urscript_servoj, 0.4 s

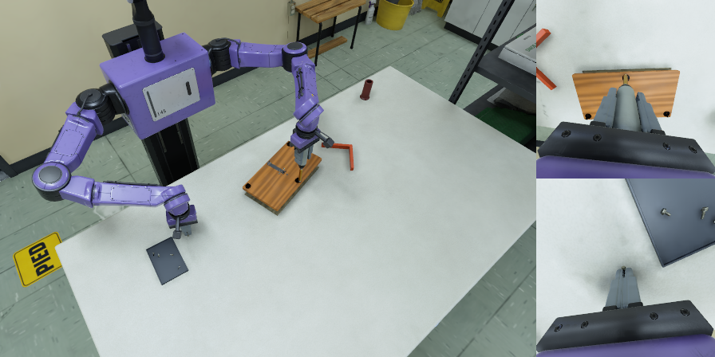R joints 83 53 77 109 -74 -88 -71, 460 -200 12, 0 0 -100, -42 -91 0, 2. L joints 97 46 89 86 -48 -115 -100, 568 242 192, 1 0 -100, 3 -100 0, 32. Torso joints 691. Base. Camera 1097 -344 1088, -47 38 -79, 63 78 0
servoj([1.4568, 0.9170, 1.3418, 1.9045, -1.2957, -1.5399, -1.2402]) # right
rq_move(249) # right
servoj([1.6903, 0.7975, 1.5582, 1.4969, -0.8349, -2.0095, -1.7492]) # left
rq_move(169) # left
set_torso([0.691])
set_base([0.000, 0.000, 0.0000])

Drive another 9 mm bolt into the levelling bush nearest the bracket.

servoj([1.4059, 0.9157, 1.3806, 1.8926, -1.3185, -1.5494, -1.2425]) # right
rq_move(251) # right
servoj([1.6757, 0.7898, 1.5929, 1.4874, -0.8260, -2.0455, -1.7298]) # left
rq_move(255) # left
set_torso([0.697])
set_base([0.000, 0.000, 0.0002])
